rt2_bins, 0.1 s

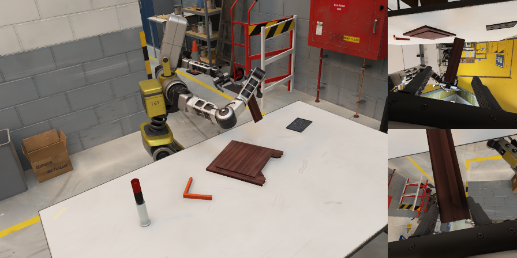R 430 -196 283, 8 77 -64, -96 -12 -26, 57. L 428 74 195, 6 -98 -20, 97 1 24, 80. Base. Camera -282 -1713 982, 21 85 -49, 95 -30 -11

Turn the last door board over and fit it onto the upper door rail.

0 130 146 130 136 141 124 146 129 123 128 118 140 131 70 128 128 128
